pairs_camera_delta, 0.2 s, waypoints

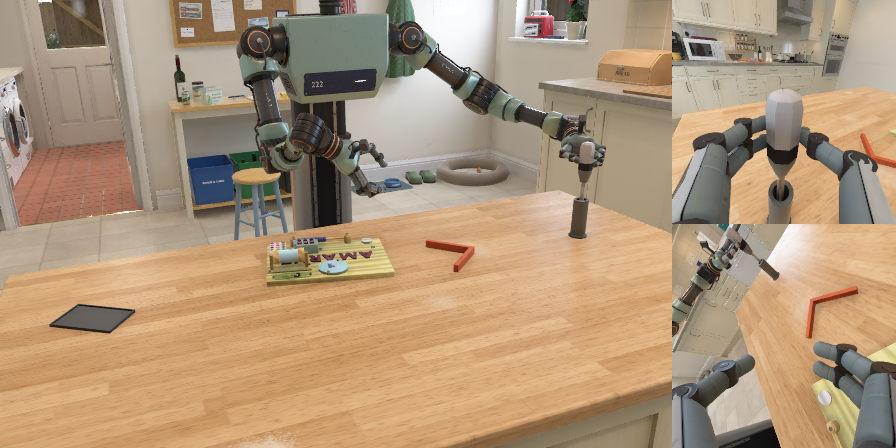R 116 -119 1508, 79 41 46, -16 85 -49, 60, tips 0 -39 137, 12 38 139, -12 38 138. L 663 -171 1584, -17 48 -86, -98 -2 18, 27, tips 0 22 144, 12 -23 146, -12 -23 146. Base. Camera 617, -4 -94 -34

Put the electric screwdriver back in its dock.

R: position x=+0 y=+0 z=+0 grip=-1 thumb thumb_x=+0 thumb_y=+0 thumb_z=+0 index index_x=+0 index_y=+0 index_z=+0 middle middle_x=+0 middle_y=+0 middle_z=+0 | L: position x=+0 y=+29 z=+10 rotation rx=+0.1 ry=+0.0 rz=+0.0 grip=-15 thumb thumb_x=+0 thumb_y=-31 thumb_z=-16 index index_x=+0 index_y=+25 index_z=-10 middle middle_x=+0 middle_y=+26 middle_z=-10 | base forward=+0 left=+0 turn_left=+0.0
